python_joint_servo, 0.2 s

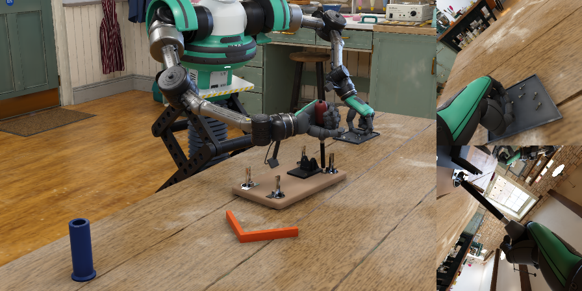R joints 62 28 -46 45 -30 61 1, 715 -125 178, 85 52 -5, -51 84 19, 0, tips 35 64 103, 20 37 69, 6 36 69, -9 31 66, -21 29 65. L joints 40 81 -66 126 23 -54 85, 428 298 1, 3 -7 -100, -96 -26 -1, 0, tips 18 -40 105, 19 -54 107, 7 -44 65, -10 -42 58, -22 -41 52. Torso joints 225. Base. Camera 1634 -1264 594, -75 59 -31, 62 78 -1
right.servo_j([1.081, 0.480, -0.804, 0.793, -0.530, 1.068, 0.010])
right.gripper.move(0.000)
right.move_thumb(0.035, 0.064, 0.103)
right.move_index(0.020, 0.037, 0.069)
right.move_middle(0.006, 0.036, 0.069)
right.move_ring(-0.009, 0.031, 0.066)
right.move_little(-0.021, 0.029, 0.065)
left.servo_j([0.699, 1.418, -1.145, 2.203, 0.398, -0.944, 1.485])
left.gripper.move(0.000)
left.move_thumb(0.018, -0.040, 0.105)
left.move_index(0.019, -0.054, 0.107)
left.move_middle(0.007, -0.044, 0.065)
left.move_ring(-0.010, -0.042, 0.058)
left.move_little(-0.022, -0.041, 0.052)
torso.move(0.225)
base.move(0.000, 0.000, 0.000)

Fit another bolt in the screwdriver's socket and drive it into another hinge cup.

right.servo_j([1.082, 0.484, -0.807, 0.799, -0.532, 1.064, 0.017])
right.move_thumb(0.034, 0.065, 0.102)
right.move_index(0.021, 0.043, 0.057)
right.move_middle(0.005, 0.043, 0.058)
right.move_ring(-0.011, 0.040, 0.050)
right.move_little(-0.022, 0.039, 0.048)
left.servo_j([0.712, 1.438, -1.131, 2.226, 0.429, -0.955, 1.470])
left.move_thumb(0.018, -0.042, 0.104)
left.move_index(0.019, -0.053, 0.106)
left.move_middle(0.007, -0.044, 0.066)
left.move_ring(-0.010, -0.041, 0.058)
left.move_little(-0.021, -0.040, 0.053)
